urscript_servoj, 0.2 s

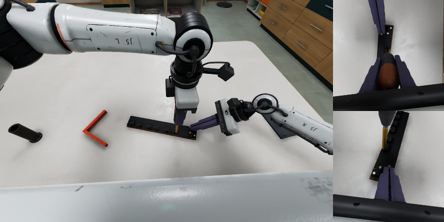R joints 22 60 -43 114 -86 56 -56, 378 -134 32, 7 71 -70, 100 -9 0, 2. L joints 98 4 -94 97 -83 86 3, 363 -58 154, 1 0 -100, -100 0 -1, 32. Torso joints 326. Base. Camera 139 -3 522, 56 -3 -83, -5 -100 0
servoj([0.3815, 1.0457, -0.7421, 1.9848, -1.5001, 0.9800, -0.9832]) # right
rq_move(252) # right
servoj([1.7052, 0.0683, -1.6331, 1.6991, -1.4494, 1.5027, 0.0498]) # left
rq_move(191) # left
set_torso([0.326])
set_base([0.000, 0.000, 0.0000])

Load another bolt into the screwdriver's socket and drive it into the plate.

servoj([0.3814, 1.0361, -0.7532, 1.9754, -1.5167, 0.9823, -0.9791]) # right
rq_move(255) # right
servoj([1.6968, 0.0695, -1.6382, 1.6958, -1.4518, 1.4965, 0.0443]) # left
rq_move(211) # left
set_torso([0.325])
set_base([0.000, 0.000, 0.0001])
